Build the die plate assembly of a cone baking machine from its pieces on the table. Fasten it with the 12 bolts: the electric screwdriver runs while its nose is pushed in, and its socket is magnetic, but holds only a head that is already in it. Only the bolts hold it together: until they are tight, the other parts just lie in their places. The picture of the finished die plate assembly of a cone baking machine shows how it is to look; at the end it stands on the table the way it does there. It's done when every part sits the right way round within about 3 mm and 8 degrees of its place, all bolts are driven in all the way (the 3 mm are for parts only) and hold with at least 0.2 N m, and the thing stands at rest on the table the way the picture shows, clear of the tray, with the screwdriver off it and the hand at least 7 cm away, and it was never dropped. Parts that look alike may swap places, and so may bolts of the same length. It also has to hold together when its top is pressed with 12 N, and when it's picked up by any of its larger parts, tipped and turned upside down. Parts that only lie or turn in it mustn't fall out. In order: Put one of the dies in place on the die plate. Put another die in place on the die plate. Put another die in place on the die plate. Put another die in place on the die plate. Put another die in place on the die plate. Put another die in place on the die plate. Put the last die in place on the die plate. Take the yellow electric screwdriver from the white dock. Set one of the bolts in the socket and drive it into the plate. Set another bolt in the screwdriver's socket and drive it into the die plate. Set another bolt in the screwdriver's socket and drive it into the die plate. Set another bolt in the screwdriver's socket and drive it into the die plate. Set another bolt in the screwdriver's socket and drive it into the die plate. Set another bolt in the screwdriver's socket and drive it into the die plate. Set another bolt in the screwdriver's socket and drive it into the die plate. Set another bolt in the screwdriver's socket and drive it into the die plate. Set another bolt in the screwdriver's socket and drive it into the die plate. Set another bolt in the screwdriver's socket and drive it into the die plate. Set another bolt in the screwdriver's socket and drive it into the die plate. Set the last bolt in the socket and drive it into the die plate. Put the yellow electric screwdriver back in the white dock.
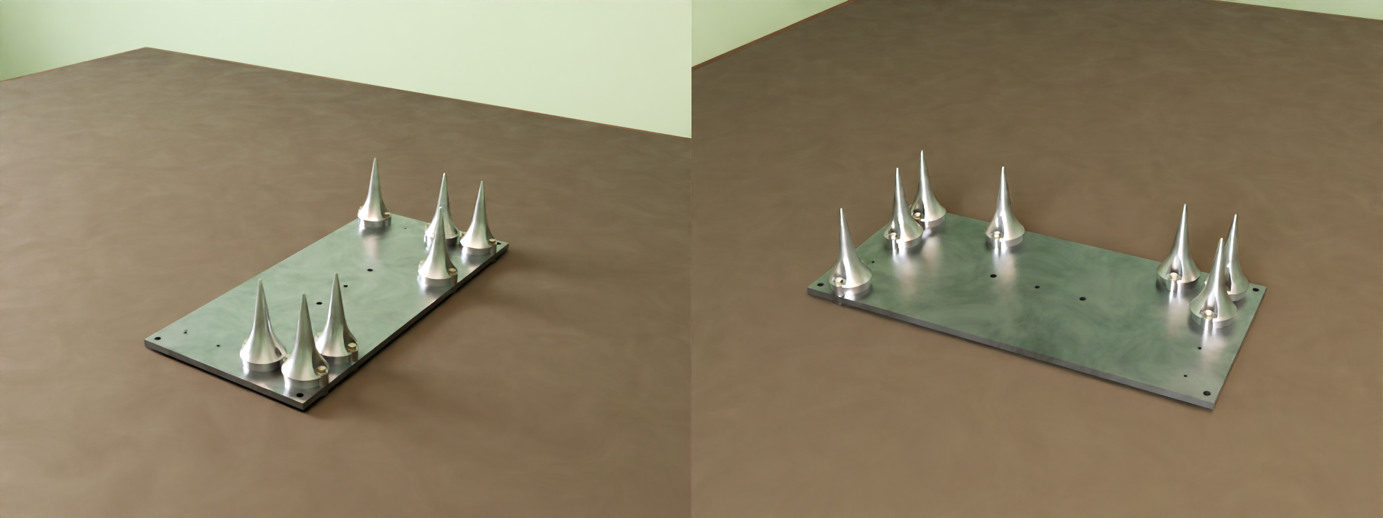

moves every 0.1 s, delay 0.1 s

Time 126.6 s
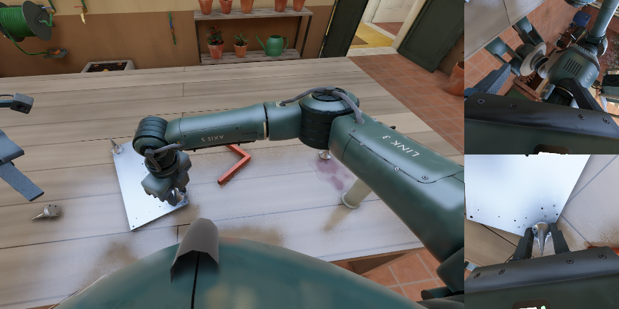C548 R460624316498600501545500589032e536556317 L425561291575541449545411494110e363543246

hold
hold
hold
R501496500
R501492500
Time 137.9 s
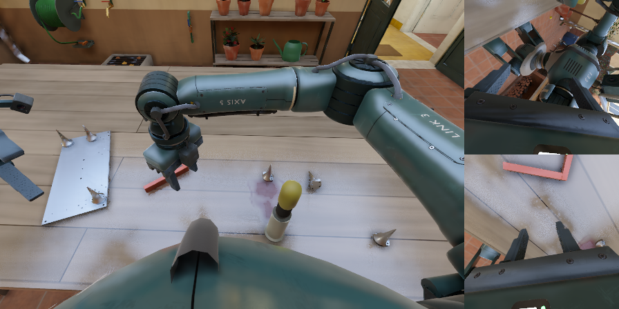C548 R470603317498600502556500583052e547545320 L425561291575541449545411494110e363543246

R549500505499518500500
R549500505499518500500
R550501505499518500500
R550501505500518499500
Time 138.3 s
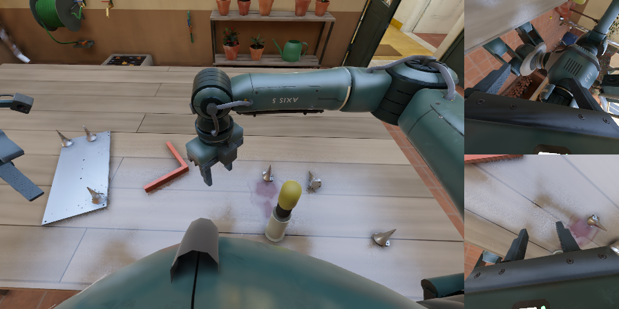C548 R490603320498600502575500566052e567546319 L425561291575541449545411494110e363543246

R551500505500518499500
R551500505500517500500
R552500505499518500500
R551500505499518499500
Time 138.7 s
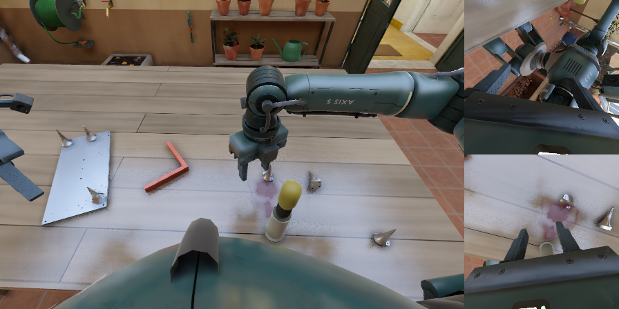C548 R511603322498600502589500545052e588546312 L425561291575541449545411494110e363543246

R550500505500518499500
R550500505500518500500
R550500504500517500500
R546500504499516500500e530494469
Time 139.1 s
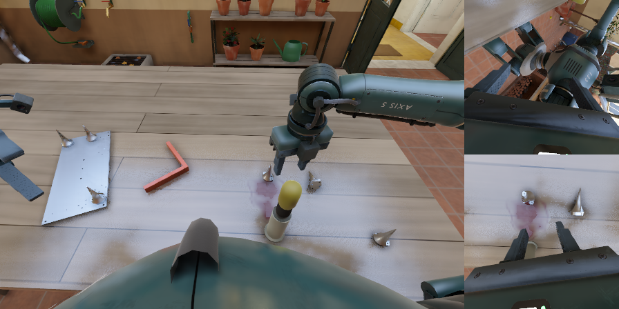C548 R532603325499600502598501520052e605545299 L425561291575541449545411494110e363543246

R539500504500514499500
R531500504500511499500
R522501502500508499500
R513500501500505500500
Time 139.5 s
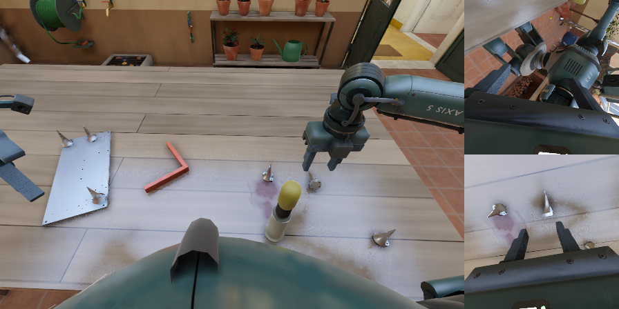C548 R549604327500600502600500499052e616544288 L425561291575541449545411494110e363544246

R506500500
hold
hold
hold
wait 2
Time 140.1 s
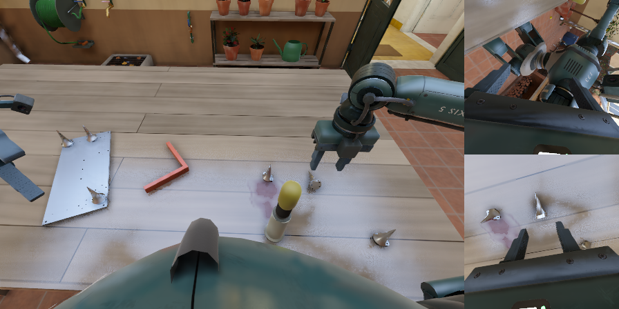C548 R553604327500600502600500495052e618544285 L425561291575541449545411494110e363544246

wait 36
Re499492502
R500500501e499486502
Re499484502 Le500501500
Re498484502
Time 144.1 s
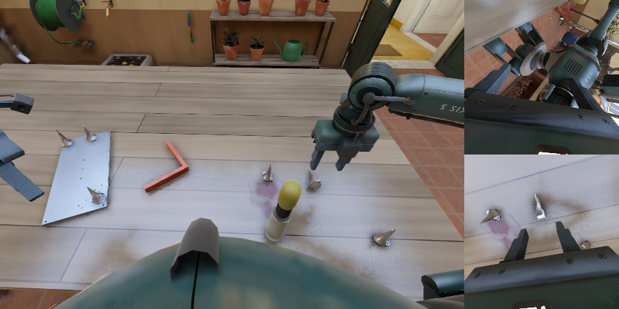C548 R553604327500600502600500495052e617541285 L425562291575541449545411494110e363544246

Re498485501
Re498485501
hold
hold
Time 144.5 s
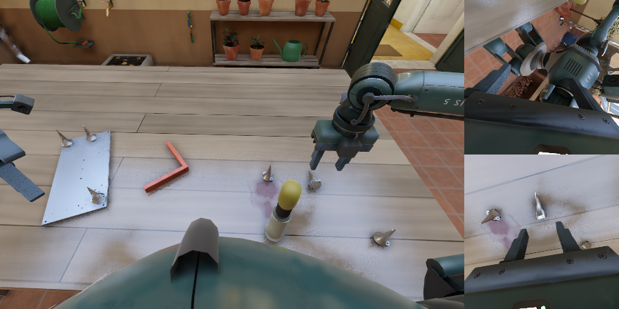C548 R553604327500600502600500495052e617534286 L425561291575541449545411495110e363544246

hold
hold
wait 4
R501500500499500500500
R503500500498500503500
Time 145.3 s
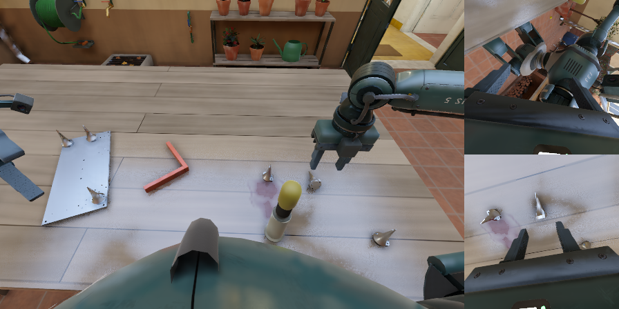C548 R553604327500600502600500495052e617534286 L425561291575541449545411494110e363544246

R507501500496500507500
R514501501492499512500
R520501502489499516500
R523501504486498519500
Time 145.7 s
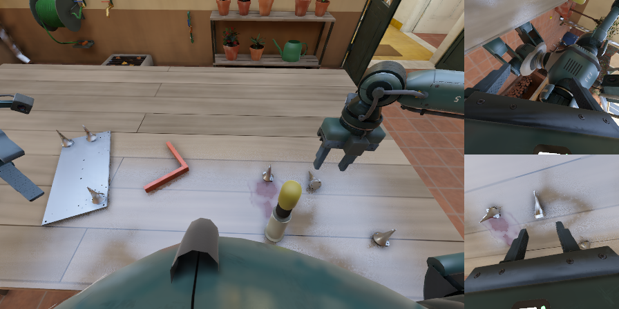C548 R557604327487599493599513495052e621536280 L425561291575541449545411494110e363544246

R523502506483498519500
R519504513481497516500
R511506519481496511500
R500508522481495502500
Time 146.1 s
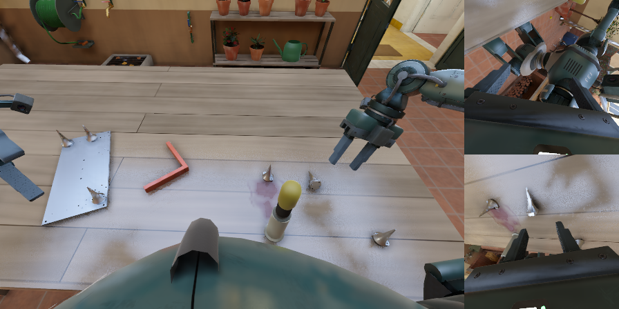C548 R564604330466590473594534493052e620538281 L425561291575541449545411494110e363544246

R490508520482493493500e457501551
R481507514484491486500
R478504508486491481500
R478502502488491480500
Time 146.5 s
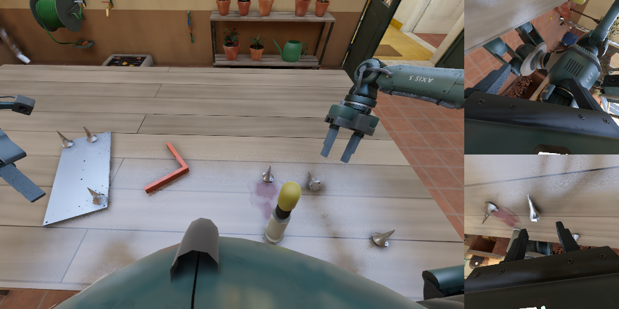C548 R561608337474581447596527493052e604541301 L425562291575541449545411494110e363544246

R481499500490492483500
R486499499492494488500
R491500499495497492500
R495500499
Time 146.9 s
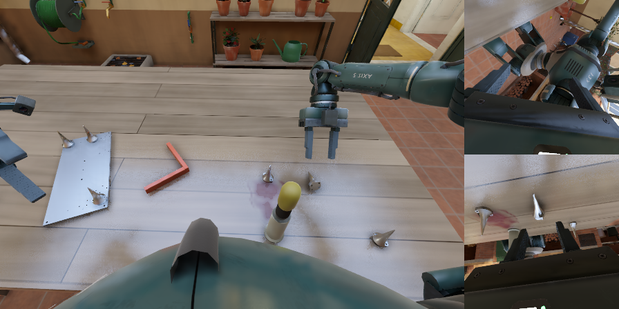C548 R554609337499574433600503502052e587542312 L425562291575541449545411494110e363544246

R498500499500499499500
R500500500
R500500500500500500500
hold
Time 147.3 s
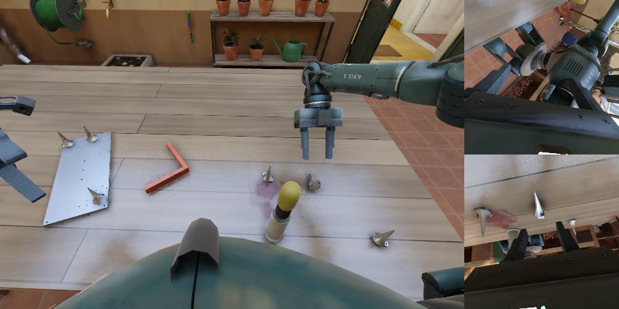C548 R553609337502573432600500504052e585542313 L425562291575541449545411494110e363544246

R500500500
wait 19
R500503499
R500507496500501500500
R500515491500502500500
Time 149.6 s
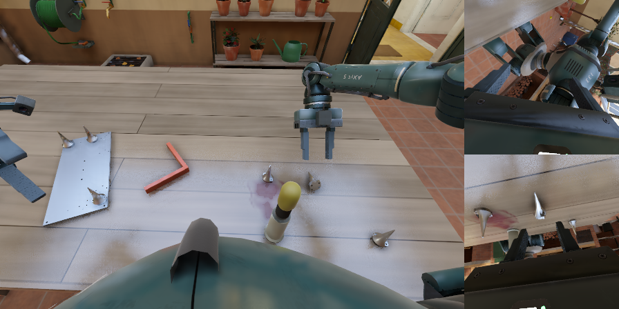C548 R553609336502573432600500503052e585542313 L425562291575541449545411494110e363544246

R500523485500503500500
R500528482500504500500
R500528482
R499523486500502500500
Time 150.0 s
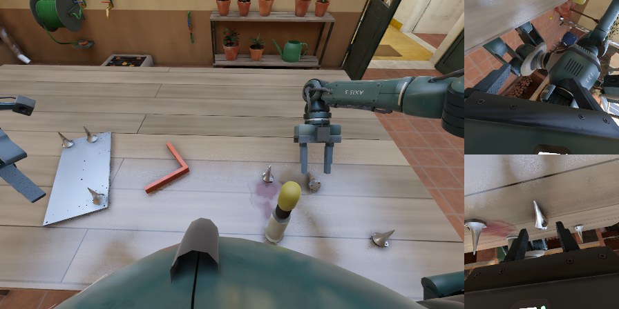C548 R552619330499573432600500498052e589546311 L425562291575541449545411494110e363544246

R499516490
R500508494
hold
R500501500
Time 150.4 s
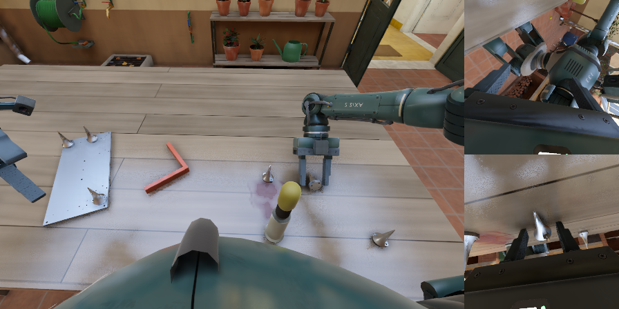C548 R552625326498573432600500497052e591549310 L425562291575541449545411494110e363544246

hold
hold
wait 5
R500500500500500500493
hold
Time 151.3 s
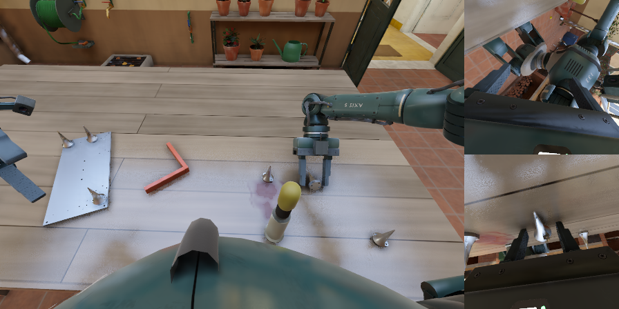C548 R552625327498573432600500497052e591549310 L425562291575541449545411494110e363544246

R500500500500500500493
R500500500500500500493
R500500500500500500493
R500500500500500500493
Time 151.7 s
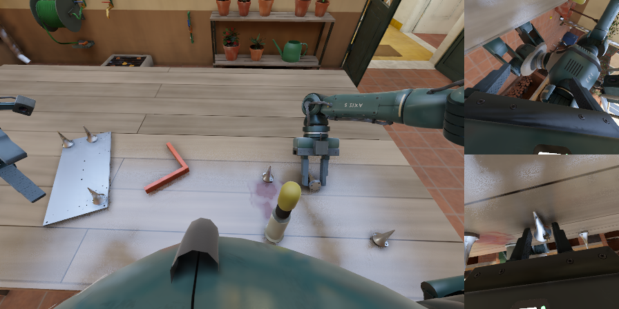C548 R552625327498573432600500497035e591549310 L425562291575541449545411494110e363544246

R500500500500500500493
hold
hold
R500500500500500500493
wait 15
R500499500
R500495500500500501500
R500491500500499503500
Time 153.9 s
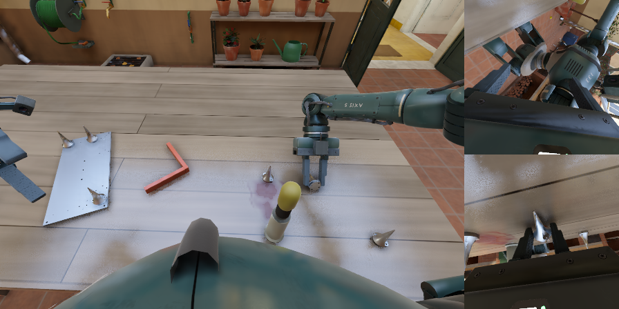C548 R552625326498573432600500497032e591548310 L425562291575541449545411494110e363544246

R500488500501496509500
R500488500502492516500
R500491500504487524500
R499495500507483531500
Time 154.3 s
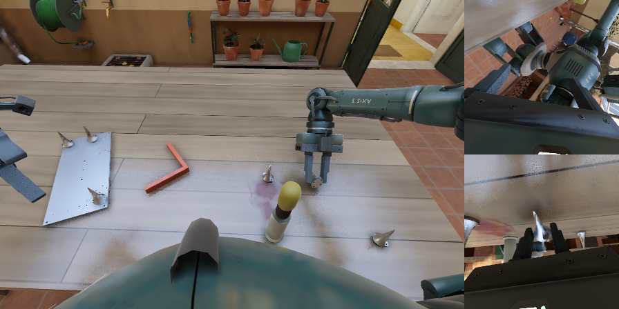C548 R552620326492574433598516506032e596547307 L425562291575541449545411494110e363544246

R499499500509480536500
R499501500511479539500
R499502501513479539500e517507485
R499502501515479539500
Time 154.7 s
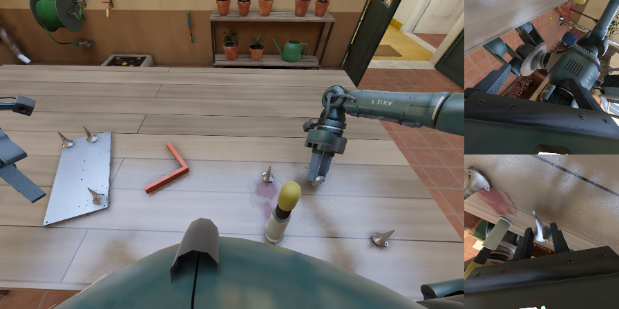C548 R552619326474574438577555533032e602550302 L425562291575541449545411494110e363544246

R498501502518479538500
R499502501520479537500
R500501501522480536500
R500501500523481536500
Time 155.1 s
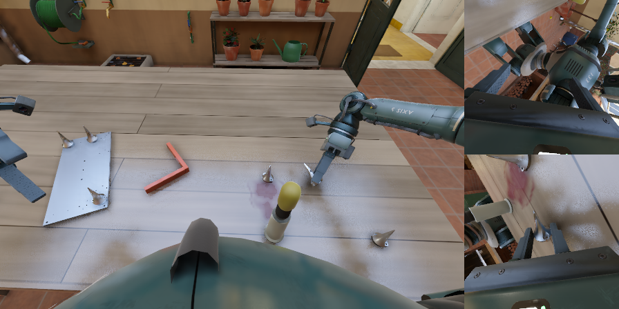C548 R552619326453569445526571566032e608553295 L425562291575541449545411494110e363544246

R500501501524482535500
R500502501525482534500
R499503501526484532500
R500504501525487528500
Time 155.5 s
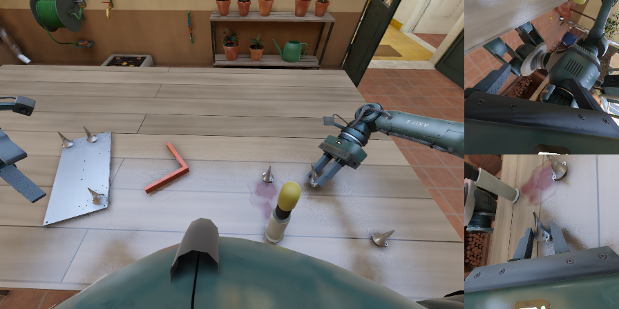C548 R553620326434558452475543587032e612558289 L425562291575541449545411494110e363544246

R501506501520491522500
R501509501514494515500e499506498
R499509500508496508500
R499507501504498503500
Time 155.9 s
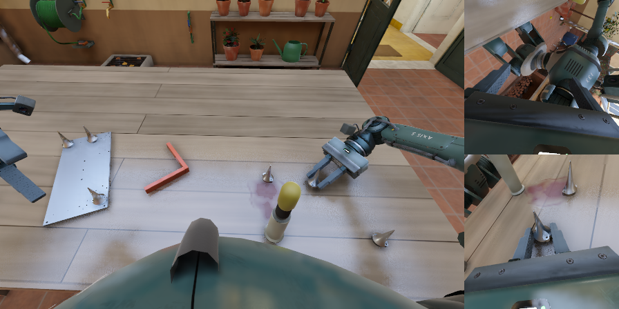C548 R553623326423548458454505589032e613562287 L425562291575541449545411494110e363544246

hold
R500502500
hold
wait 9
R500502500500500499518
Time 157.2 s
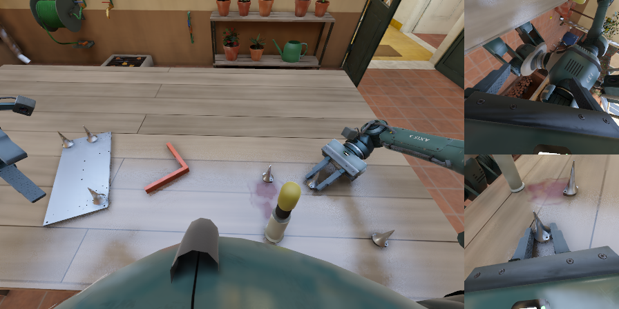C548 R553625326422547458452500588032e612563287 L425562291575541449545411494110e363544246

hold
R500501500500500500500
hold
R500500499
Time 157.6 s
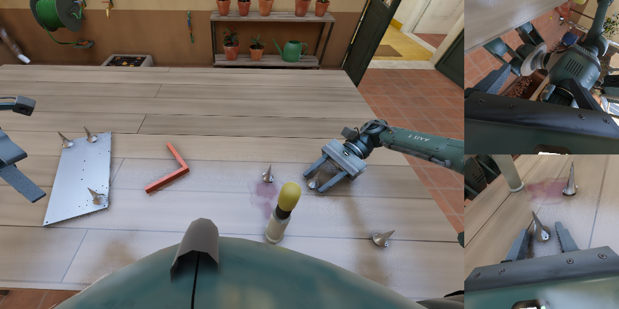C548 R553625327422547458452500588050e612563287 L425562291575541449545411494110e363544246

R500496499
R499490499500500499500
R499482501502500498500
R500478502503500495500
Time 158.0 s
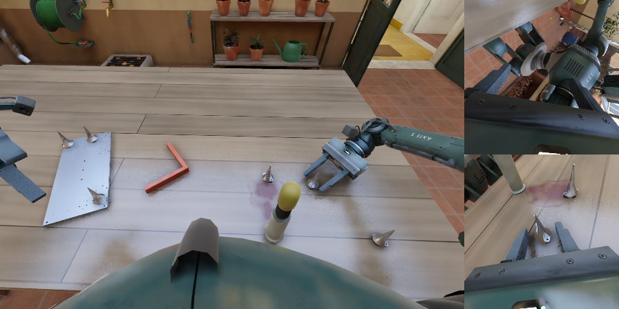C548 R553622326423548458452500588050e613562287 L425562291575541449545411494110e363544246

R502478501505500490500
R503480501508500484500
R504486502512500479500
R505491503514500475500
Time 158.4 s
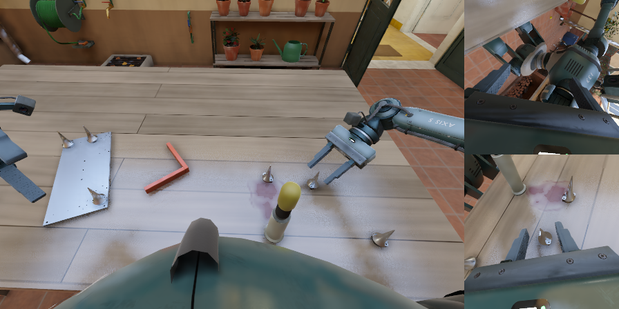C548 R554614327433564463452500588050e617555284 L425562291575541449545411494110e363544246

R506492504515500474500
R506491505515500473500
R507491505515500473500
R507491504514500474500
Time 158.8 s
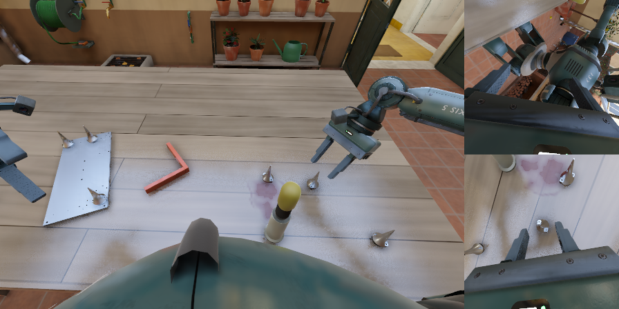C548 R557611329463591480452500588050e620548281 L425562291575541449545411494110e363544246

R507491504513500477500
R505492503511500481500
R504494502507500486500
R502496501504500491500e496495506
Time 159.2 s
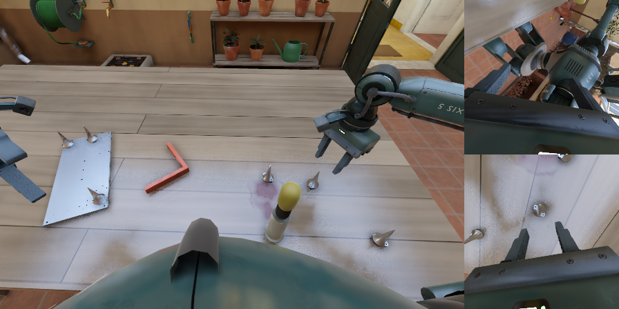C548 R560607331493600497452500588050e618545284 L425562291575541449545411494110e363544246

R501498501502500496500 Le500500500
Re500497501
hold
hold
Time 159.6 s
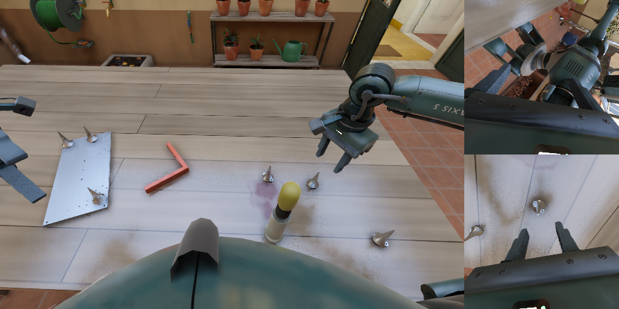C548 R560606331499600499452500588050e617544285 L425562291575541449545411494110e363544246

hold
hold
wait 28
R499503499500502500500
R498507498500506500500
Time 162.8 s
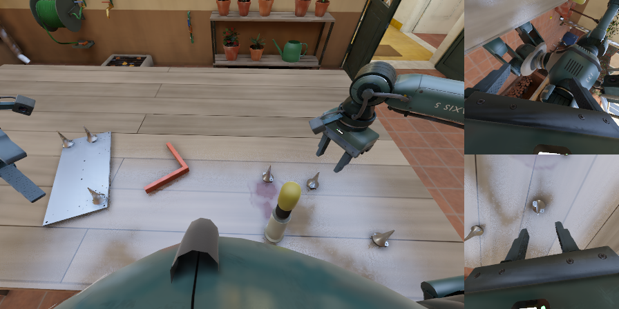C548 R560606331499600499453500588050e617544285 L425562291575541449545411494110e363544246

R495513497500511500500
R493520496500517500500
R492527495500520500500
R491531494500521500500
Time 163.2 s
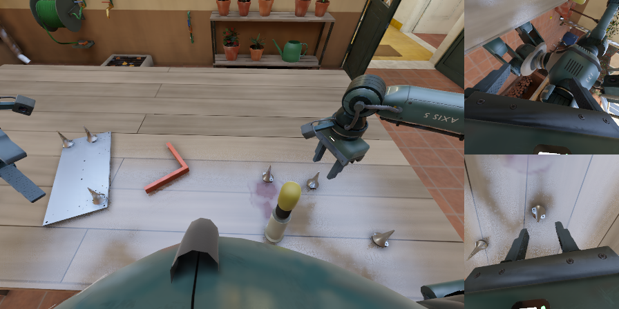C548 R558613329499600499470500595050e617546286 L425562291575541449545411494110e363544246

R493531495500518500500
R495527496500512500500
R498519498500506500500
R499512499
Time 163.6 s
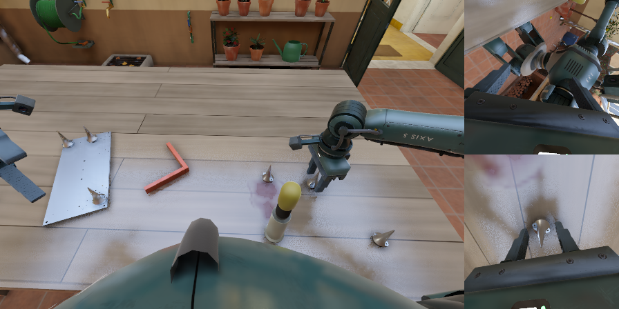C548 R554625327499600499492500600050e615550288 L425562291575541449545411494110e363544246

R500506500
R500503500500500500500
hold
hold
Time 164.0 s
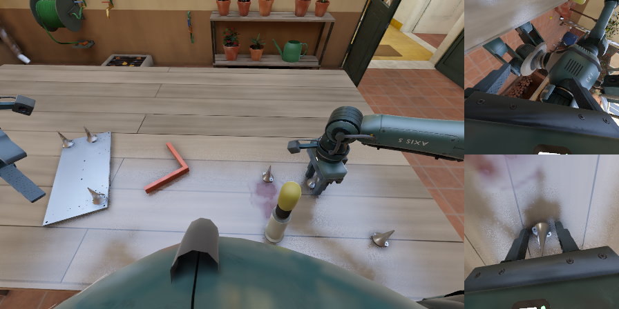C548 R554627327499600499493500600050e614552288 L425562291575541449545411494110e363544246

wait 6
R500500500500500500493
hold
R500500500500500500493
hold
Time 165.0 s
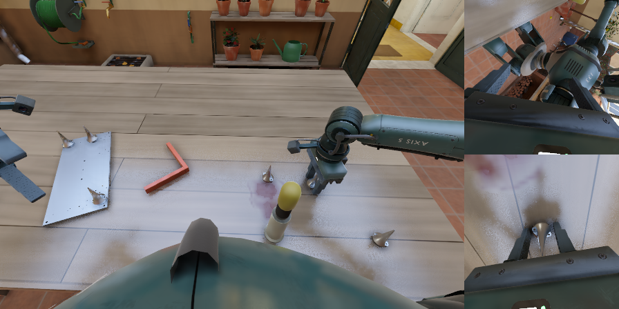C548 R554627327499600499493500600043e614552288 L425562291575541449545411494110e363544246

R500500500500500500493
hold
R500500500500500500493
hold
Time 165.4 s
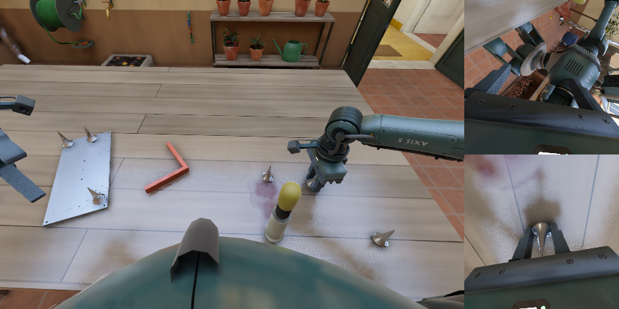C548 R554627327499600499493500600032e614552288 L425562291575541449545411494110e363544246

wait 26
R500498500 L501500500
R500494500 L503500501499500499500
R498487500500501501500 L506500503499500498500
R493480501501501502500 L509500506498500497500
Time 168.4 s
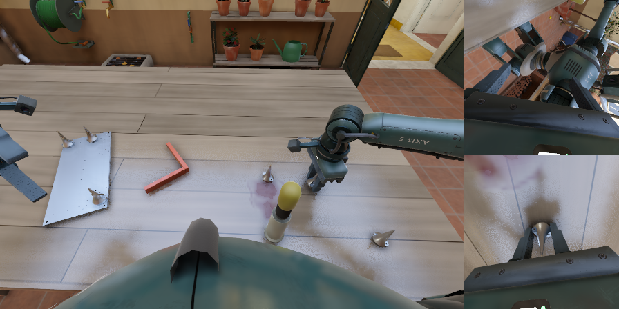C548 R554626327499600499493500600032e614551288 L426562292576540448544410495110e363545246

R484475501502501504500 L513500508498500496500
R472471501503502506500 L516500509497500495500
R463470500503502508500 L518500509496500495500
R458470500503502510500e490493513 L519500510496500494500
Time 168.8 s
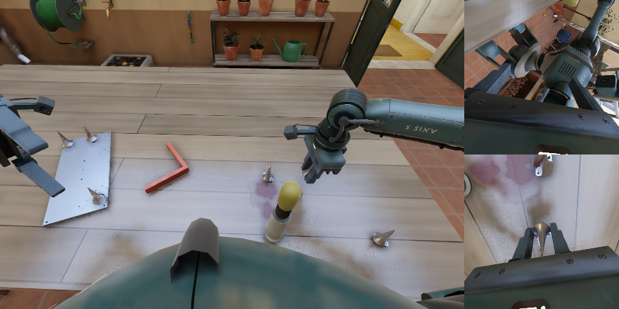C548 R543614328490599503496496600032e613549291 L433562295578532447538407499110e365547252

R455470501504503511500 L519501510497500494500
R452470503504503511500 L518501511497500494500
R451471503504503512500 L518501511496500494500
R452471502504503512500 L518501511496499494500
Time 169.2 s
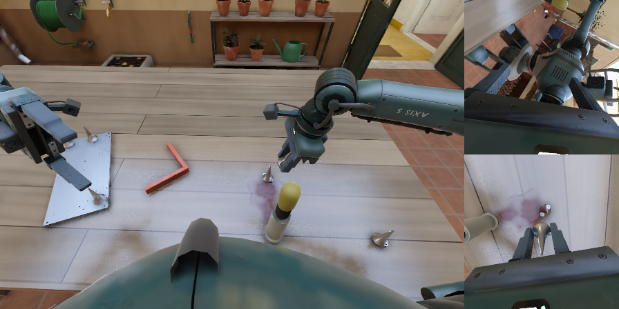C548 R526603329477597509500491600032e609548296 L439563299580524445531405503110e367549257

R453471500504503512500 L518500510497499495500
R452471500504503512500e479494518 L518500510497500495500
R452471500503503512500 L519500510496500494500e509506515
R453470501503503511500 L518501510496500494500
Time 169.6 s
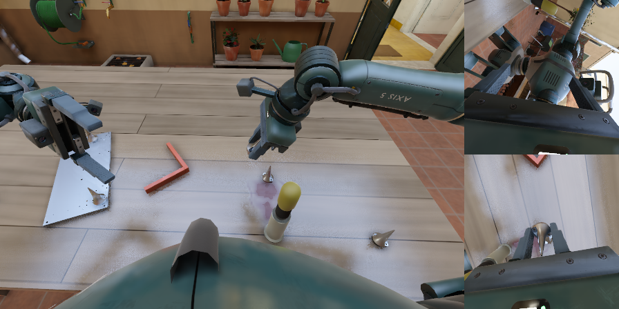C548 R506591329462591516507486599032e601546303 L447563304582515444523403508110e371552264

R454469501504503512500 L518500510497500494500
R453470500504503512500 L519501510497500495500
R453470500503503512500 L519500511496499495500
R452470501503503512500 L517500511496499494500
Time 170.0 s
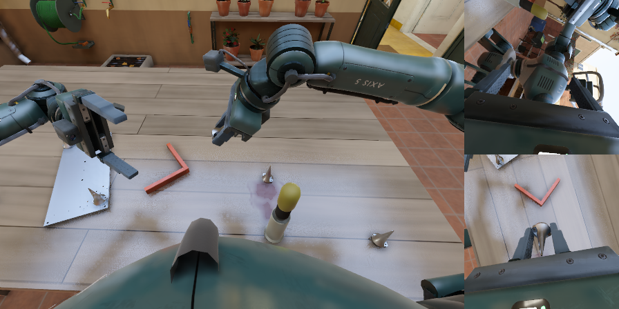C548 R485579330448583522514483598032e590544310 L455564308582505443515402513110e375556270

R455472501503502511500 L515500510497500494500
R460475502502502510500 L514500509497500495500
R469480502502502509500 L512500507498500497500
R478486502502501506500 L508500505499500498500
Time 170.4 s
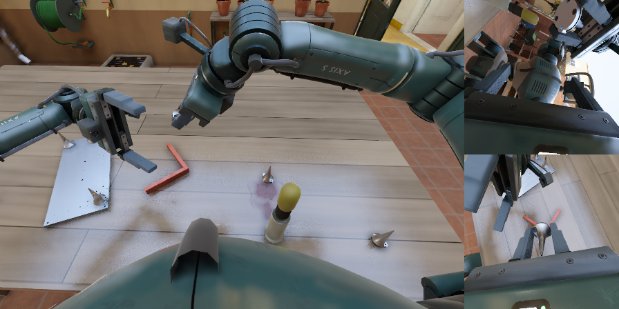C548 R467568331437573526520482596032e577543316 L461564312583496444508402519110e380560275

R487491501501500504500 L505499503499500498500
hold
hold
hold
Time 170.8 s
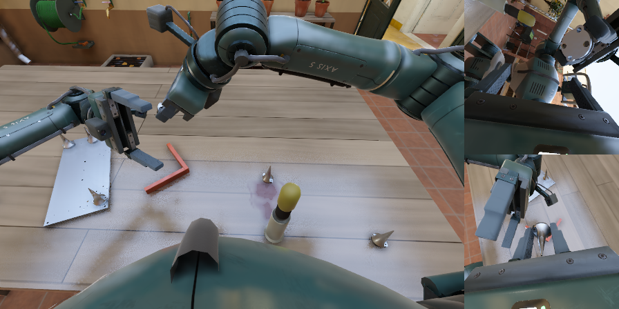C548 R462565331434570528521482596032e573542317 L463564313582493444505402520110e382561277

hold
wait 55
B500504500
B499509500
B499514501
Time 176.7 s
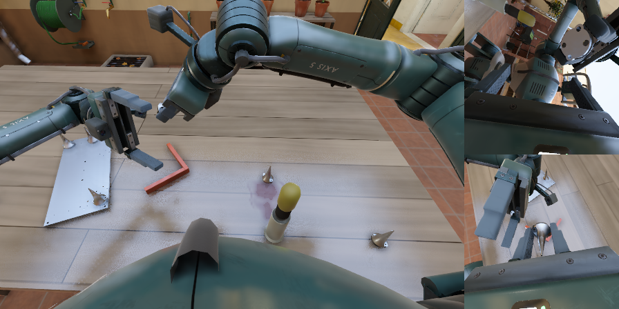C548 R462565331434570527521482596032e573542317 L463564313582493444506402520110e382561277

B499518501
B499522501
B498527501
B497530501
